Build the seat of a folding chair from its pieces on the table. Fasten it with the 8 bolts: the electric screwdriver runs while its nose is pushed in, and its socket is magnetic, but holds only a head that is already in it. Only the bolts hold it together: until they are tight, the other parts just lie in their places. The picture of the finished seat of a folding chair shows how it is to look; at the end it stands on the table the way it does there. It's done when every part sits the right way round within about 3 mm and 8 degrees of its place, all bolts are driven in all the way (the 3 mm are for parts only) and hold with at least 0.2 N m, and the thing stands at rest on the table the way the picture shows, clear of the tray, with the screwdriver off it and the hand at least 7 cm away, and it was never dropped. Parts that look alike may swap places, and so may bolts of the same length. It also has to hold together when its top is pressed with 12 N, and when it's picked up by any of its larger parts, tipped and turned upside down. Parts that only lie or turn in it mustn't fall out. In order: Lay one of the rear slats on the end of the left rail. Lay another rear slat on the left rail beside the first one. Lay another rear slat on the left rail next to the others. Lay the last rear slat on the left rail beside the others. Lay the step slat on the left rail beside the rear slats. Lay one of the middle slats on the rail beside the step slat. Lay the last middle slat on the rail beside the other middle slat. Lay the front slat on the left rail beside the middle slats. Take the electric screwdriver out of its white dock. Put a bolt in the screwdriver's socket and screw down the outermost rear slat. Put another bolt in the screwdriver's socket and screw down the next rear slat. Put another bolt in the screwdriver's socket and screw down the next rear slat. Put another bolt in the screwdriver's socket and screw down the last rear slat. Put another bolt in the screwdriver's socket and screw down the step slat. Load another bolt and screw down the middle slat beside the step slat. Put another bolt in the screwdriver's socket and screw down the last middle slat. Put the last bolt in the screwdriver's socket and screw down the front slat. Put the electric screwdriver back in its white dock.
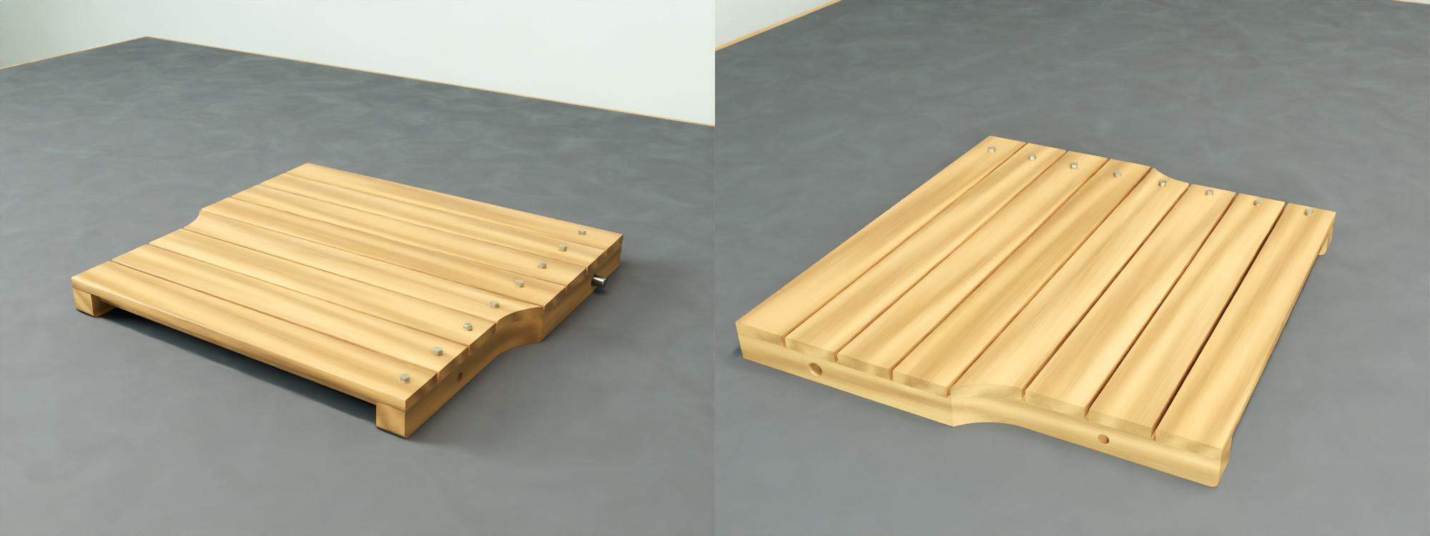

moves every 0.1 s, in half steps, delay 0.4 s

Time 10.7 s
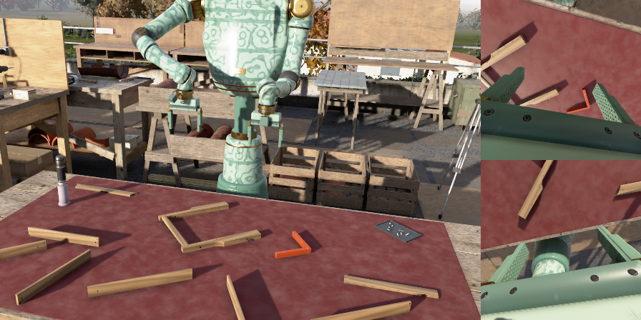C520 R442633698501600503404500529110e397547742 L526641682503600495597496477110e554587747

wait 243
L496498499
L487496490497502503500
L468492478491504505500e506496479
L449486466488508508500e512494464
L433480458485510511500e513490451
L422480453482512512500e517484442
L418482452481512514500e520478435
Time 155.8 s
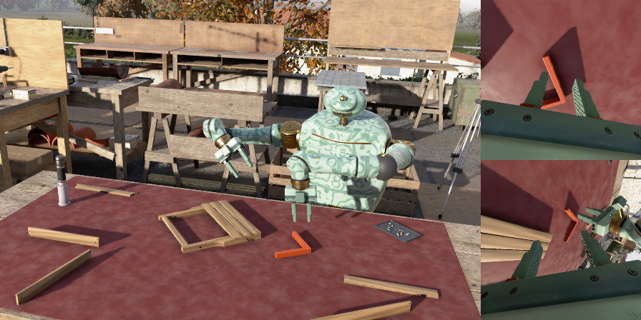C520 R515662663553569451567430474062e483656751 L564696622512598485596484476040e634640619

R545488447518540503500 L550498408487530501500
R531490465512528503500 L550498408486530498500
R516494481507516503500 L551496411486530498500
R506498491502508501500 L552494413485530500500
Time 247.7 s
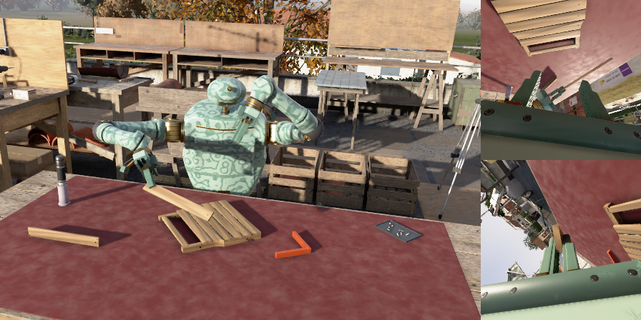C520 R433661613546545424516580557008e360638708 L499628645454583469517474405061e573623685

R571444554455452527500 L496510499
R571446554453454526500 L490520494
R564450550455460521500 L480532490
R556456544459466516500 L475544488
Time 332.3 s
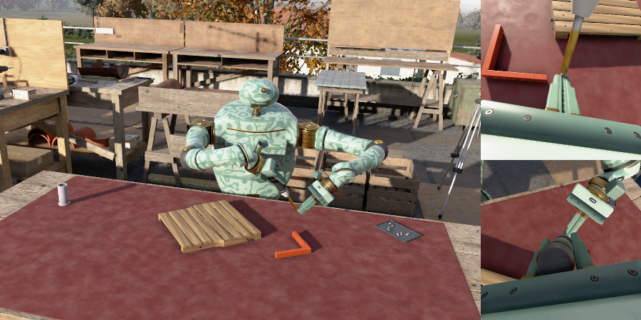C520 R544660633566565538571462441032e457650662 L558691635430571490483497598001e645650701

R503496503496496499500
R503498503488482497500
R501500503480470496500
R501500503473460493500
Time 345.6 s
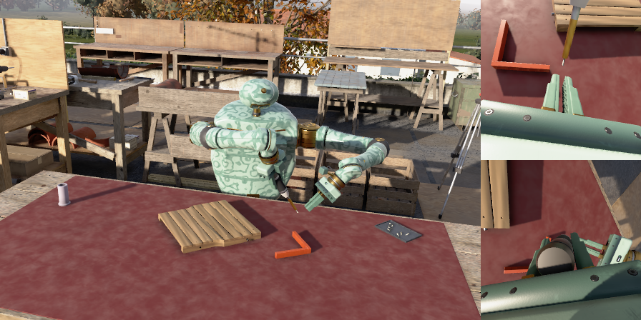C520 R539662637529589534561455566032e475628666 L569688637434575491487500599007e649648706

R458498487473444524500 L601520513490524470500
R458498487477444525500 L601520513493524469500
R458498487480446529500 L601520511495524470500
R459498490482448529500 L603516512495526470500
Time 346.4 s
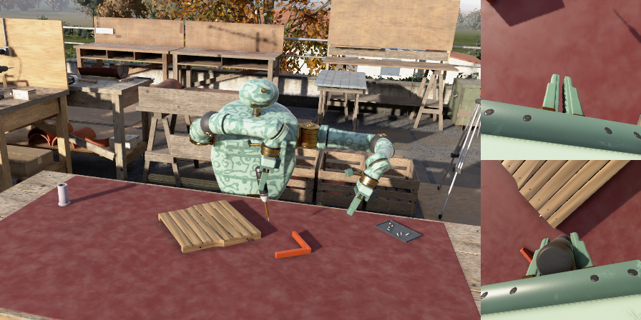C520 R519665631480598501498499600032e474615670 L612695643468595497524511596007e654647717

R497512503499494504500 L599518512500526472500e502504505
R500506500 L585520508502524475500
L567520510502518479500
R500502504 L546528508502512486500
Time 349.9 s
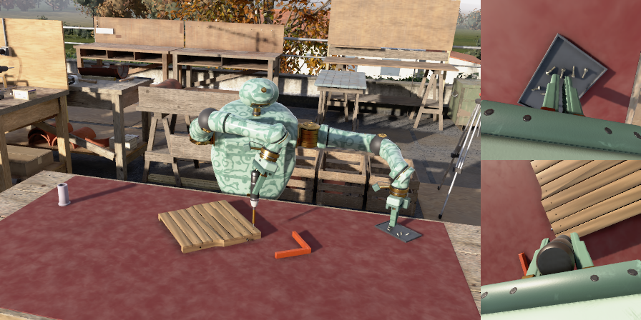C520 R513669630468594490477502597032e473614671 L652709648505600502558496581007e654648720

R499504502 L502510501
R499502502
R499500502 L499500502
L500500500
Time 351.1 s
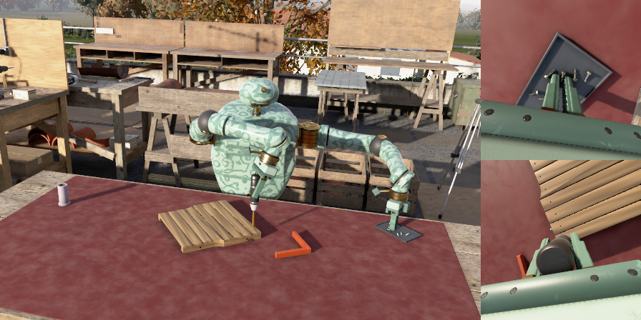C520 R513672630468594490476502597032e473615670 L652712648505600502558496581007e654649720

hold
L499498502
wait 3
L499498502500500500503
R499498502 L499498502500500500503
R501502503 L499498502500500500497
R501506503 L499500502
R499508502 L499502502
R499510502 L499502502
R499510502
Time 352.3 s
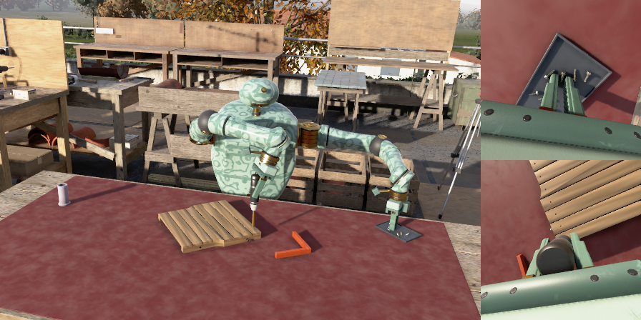C520 R513672630468594490477502597032e473616670 L652712648505600502558496581003e654649720

R499512502e496514494
hold
hold
hold
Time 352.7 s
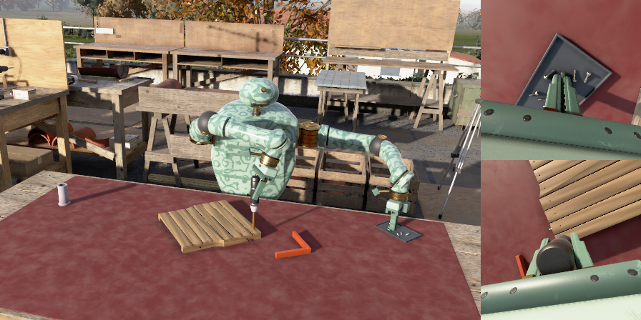C520 R514674630468594490476503597032e473617669 L652713648505600502558496581003e654649720

L500500500500500500495
hold
hold
hold
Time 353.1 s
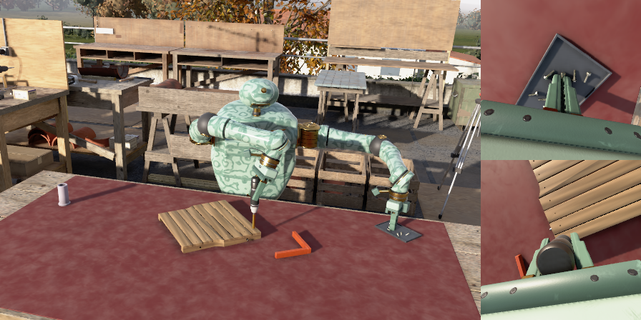C520 R514674630468594490476503597032e472618669 L652713648505600502558496581003e654649720

hold
hold
R497506501
hold
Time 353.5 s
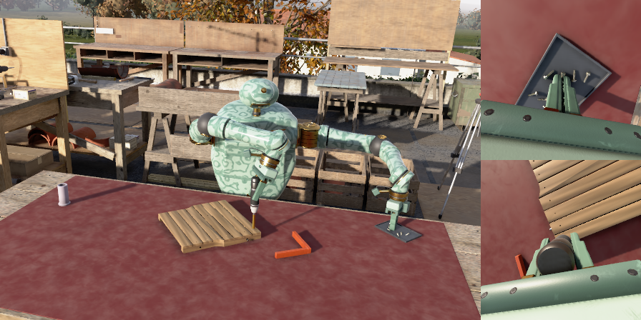C520 R514674630468594490476503597032e472618669 L652713648505600502558496581001e654649720

hold
hold
hold
hold
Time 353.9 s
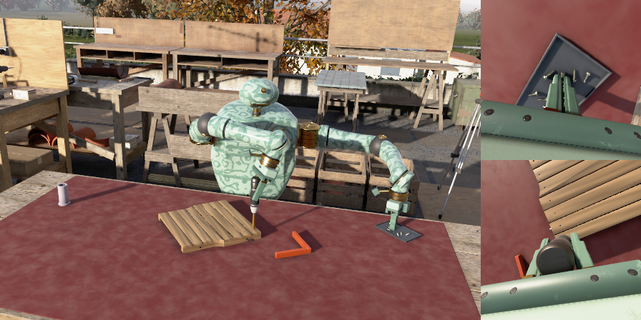C520 R514674630468594490476503597032e472618669 L652713648505600502558496581001e654649720

hold
hold
hold
hold
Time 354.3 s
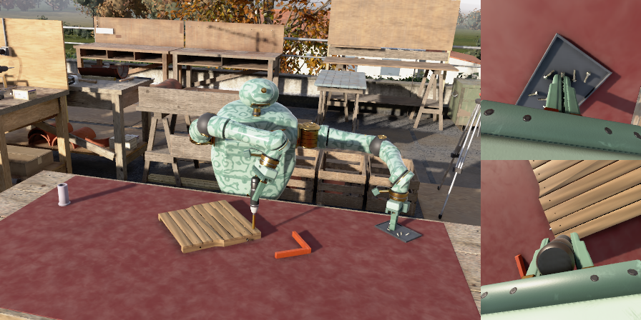C520 R514675630468594490476503597032e472618669 L652713648505600502558496581001e654649720

hold
L500498500
R498506499 L500488500
L498476499500502500500
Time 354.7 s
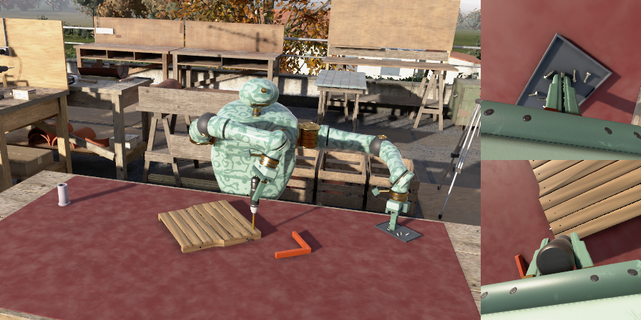C520 R514675630468594490476503597032e472618669 L652713648505600502558496581001e654649720

R497506501 L491464501499510502500
R497508501 L478458500497522503500
L457470500494540504500
L438484503493556506500
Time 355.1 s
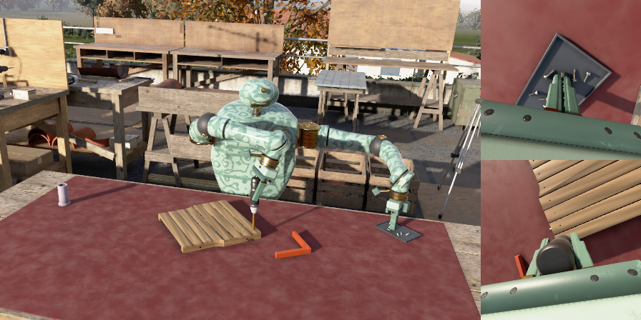C520 R514675630468594490476502597032e472618669 L652711648505600502558496581001e654649720

R498508499 L428492503491564507500
L426496502488568508500
L426498502486570507500
R497506501 L426498502487570506500e501496503
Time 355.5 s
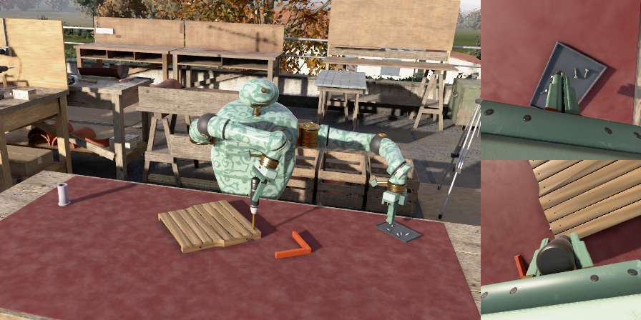C520 R514675630468594490476502597032e472618669 L645704648503600497575500566001e655648722

L424496502485570505500
L426496502483570504500
L426498502481570503500
L426496502480568503500
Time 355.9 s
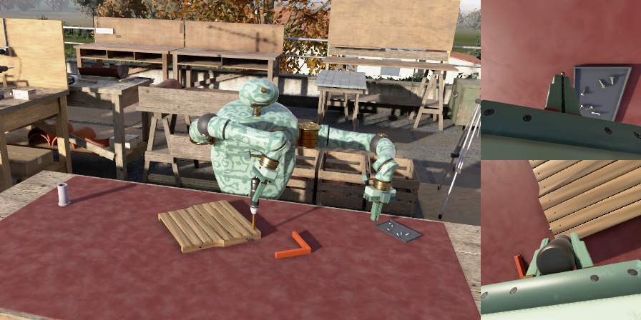C520 R514675630468594490476502597032e472618668 L627704650493599488599508512001e655648723

L426496502478568500500
L426498502477568499500
R498508499 L426500502475568498500
L425500504475568498500
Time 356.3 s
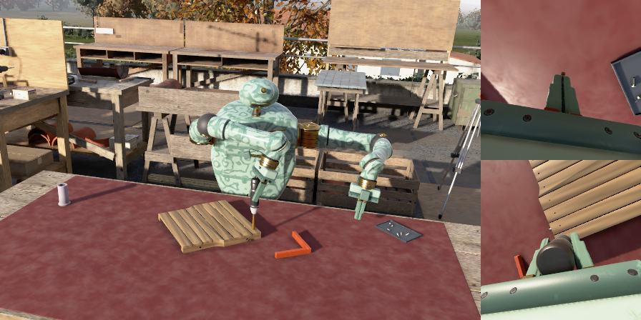C520 R514675630468594490476502597032e472618668 L614703651484597481593509465001e655649722

L424498506474566496500
R497506501 L425496504472564495500e491504479
L423496503470566494500
L426496502468564494500
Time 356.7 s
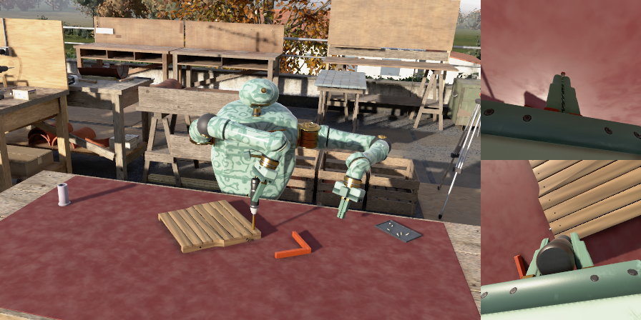C520 R514676630468594490476502597032e472619668 L596703651472593475557495418001e654651718

L426498502468562494500
L426498502467562491500
L426496502465562490500
L428496503465562490500
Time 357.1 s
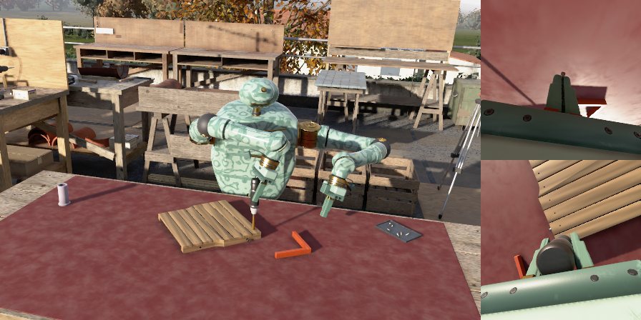C520 R514676630468594490476502597032e472618668 L582703651464589471517475405001e651653713

L428496501463560489500e478512463
L428498501461558489500
R497508501 L428496503460558488500
L425496504460558486500
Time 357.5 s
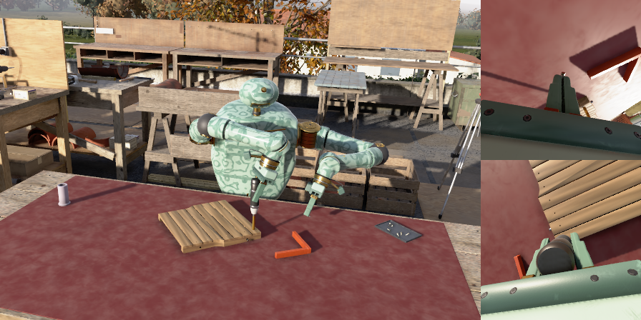C520 R514676630468594490476502597032e472618668 L566703650455584468470452417001e647657705

L425496504458556485500
L427496505457554485500
L426494502457554485500
L425494500455552484500
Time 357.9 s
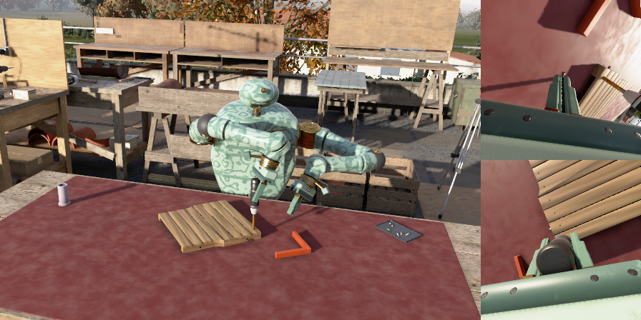C520 R514676630468594490476502597032e472619668 L550702649448578466435438456001e640660696

L426496500453550483500
L428496501454550481500
L428496503452550481500
L428496503452548481500
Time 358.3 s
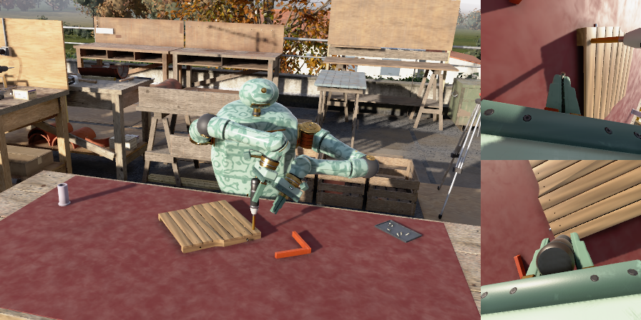C520 R514676630468594490476503597032e472619668 L533700649443574464419442508001e630664687

L432498503454544481500
L438502503456540482500
L454510503467530487500
L471516501480518492500
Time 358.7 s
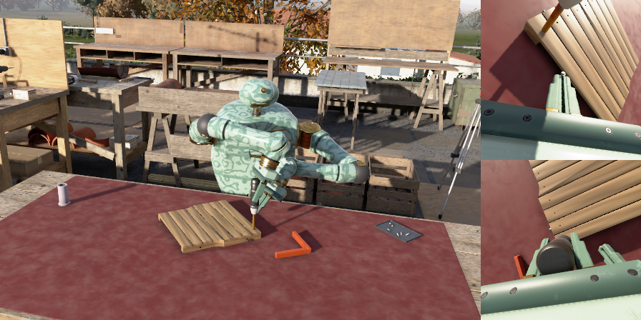C520 R514676630468594490476503597032e472619668 L516699649439569461425466557001e619667679

L487520501491508496500
L496520500
L500516500500500500500
L501512498
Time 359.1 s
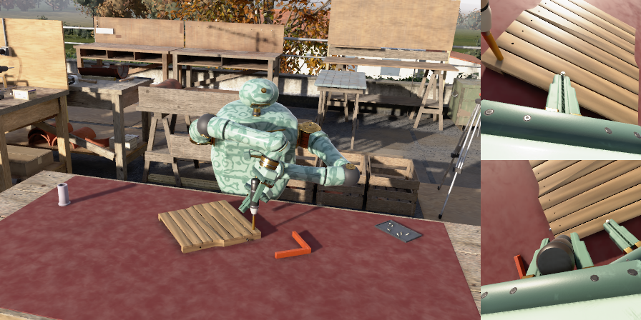C520 R514676630468594490476503597032e472619668 L503699649437565458441494580001e610668675

L501508498
L503506499
hold
hold
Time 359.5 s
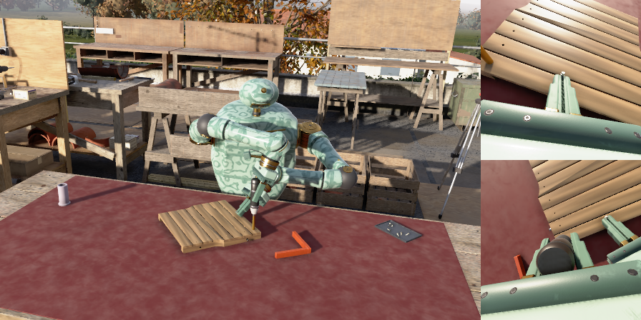C520 R514676630468594490476503597032e472619668 L502703650436564458443497582001e610671676

hold
hold
hold
hold
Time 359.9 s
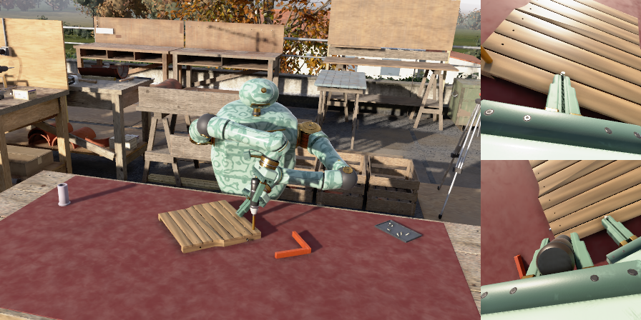C520 R514676630468594490476503597032e472619668 L502703650436564457443497582001e610671676

hold
hold
hold
hold
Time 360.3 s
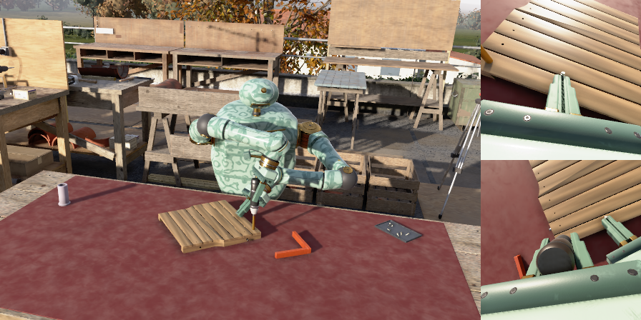C520 R514676630468594490476503597032e472619668 L502703650436564457443497582001e610671676

hold
hold
hold
hold
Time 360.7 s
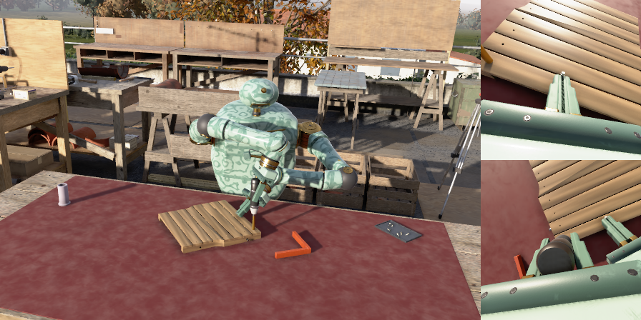C520 R514676630468594490476503597032e472619668 L502703650436564457443497582001e610671676

hold
hold
hold
hold
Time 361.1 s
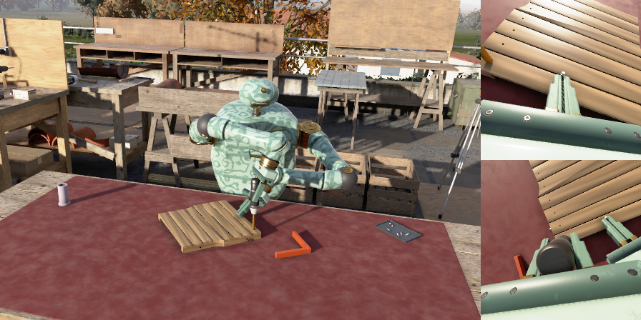C520 R514676630468594490476503597032e472619668 L502703650436564457443497582001e610671676

hold
hold
hold
hold
